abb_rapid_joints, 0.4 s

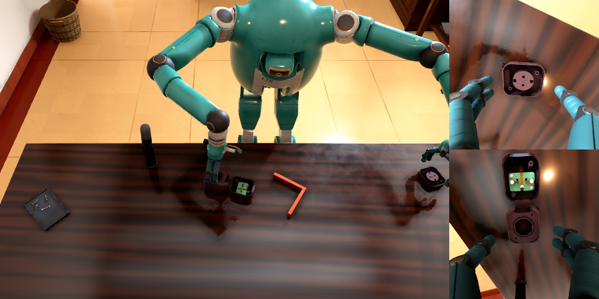R joints 92 63 -69 90 -92 87 -118, 550 -244 868, 0 -3 -100, 97 -26 1, 94, tips 0 -56 146, 12 55 147, -12 55 147. L joints 74 83 -64 62 -82 77 16, 516 566 822, -1 0 -100, 95 33 0, 102, tips 0 60 146, 12 -59 147, -12 -59 147. Torso joints 426. Base. Camera 1345 -216 1935, -64 0 -77, -1 100 1
T_ROB_R: MoveAbsJ [92.5,63.4,-69.1,90.0,-92.2,87.3,-117.9], vmax, fine, tool0;
T_ROB_R: g_MoveTo 93.9;
T_ROB_R: Set_thumb [0.0,-56.4,145.8];
T_ROB_R: Set_index [11.5,54.6,147.0];
T_ROB_R: Set_middle [-11.5,54.6,147.0];
T_ROB_L: MoveAbsJ [73.7,82.9,-64.5,62.3,-82.5,77.4,15.5], vmax, fine, tool0;
T_ROB_L: g_MoveTo 101.8;
T_ROB_L: Set_thumb [0.0,60.0,145.6];
T_ROB_L: Set_index [11.5,-58.7,147.0];
T_ROB_L: Set_middle [-11.5,-59.0,147.1];
Set_torso [426.4];
Set_base [0.0,0.0,0.0];

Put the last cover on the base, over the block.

T_ROB_R: g_MoveTo 94.4;
T_ROB_R: Set_thumb [0.0,-56.0,145.8];
T_ROB_R: Set_index [11.5,54.5,146.9];
T_ROB_R: Set_middle [-11.5,54.5,146.9];
T_ROB_L: MoveAbsJ [71.1,81.2,-64.8,61.3,-82.6,74.3,15.0], vmax, fine, tool0;
T_ROB_L: g_MoveTo 102.2;
T_ROB_L: Set_thumb [0.0,60.1,145.6];
T_ROB_L: Set_index [11.5,-58.4,146.9];
T_ROB_L: Set_middle [-11.5,-59.3,147.0];
Set_base [0.1,-0.1,0.0];
